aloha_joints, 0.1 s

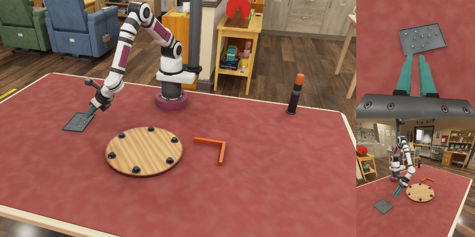R joints 16 42 107 -76 57 -61, 344 -262 88, -15 -64 -75, -98 20 2, 12. Camera 1225 368 724, -81 -22 -54, -27 96 1
[0.274, 0.729, 1.863, -1.327, 0.995, -1.056, 0.15]

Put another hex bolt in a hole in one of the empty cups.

[0.297, 0.778, 1.943, -1.600, 1.099, -0.842, 0.15]
